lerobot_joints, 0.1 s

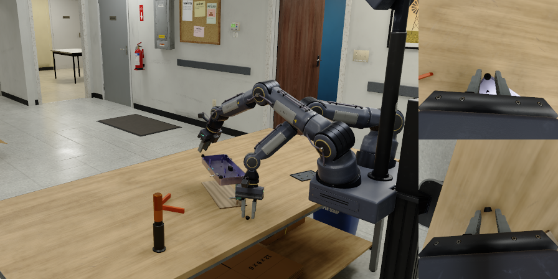R joints -56 97 -15 52 21 45 100, 366 298 15, -11 18 -98, 86 51 0, 30. L joints -9 70 -17 48 -11 35 12, 769 182 182, 50 2 -87, 6 -100 1, 27. Torso joints 594. Base. Camera -645 1482 793, 70 -66 -28, -69 -73 1
{"right_j1.pos": -56.3, "right_j2.pos": 96.7, "right_j3.pos": -14.8, "right_j4.pos": 52.1, "right_j5.pos": 21.2, "right_j6.pos": 44.8, "right_j7.pos": 100.2, "right_grip.pos": 27, "left_j1.pos": -8.8, "left_j2.pos": 69.5, "left_j3.pos": -17.3, "left_j4.pos": 47.9, "left_j5.pos": -10.5, "left_j6.pos": 34.7, "left_j7.pos": 11.7, "left_grip.pos": 25, "t1.pos": 594.3, "forward.pos": 0.0, "left.pos": 0.0, "turn_left.pos": 0.0}

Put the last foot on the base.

{"right_j1.pos": -56.3, "right_j2.pos": 96.7, "right_j3.pos": -14.8, "right_j4.pos": 52.2, "right_j5.pos": 21.2, "right_j6.pos": 44.7, "right_j7.pos": 100.2, "right_grip.pos": 24, "left_j1.pos": -8.8, "left_j2.pos": 69.5, "left_j3.pos": -17.4, "left_j4.pos": 47.9, "left_j5.pos": -10.5, "left_j6.pos": 34.7, "left_j7.pos": 11.7, "left_grip.pos": 25, "t1.pos": 594.3, "forward.pos": 0.0, "left.pos": 0.0, "turn_left.pos": 0.0}
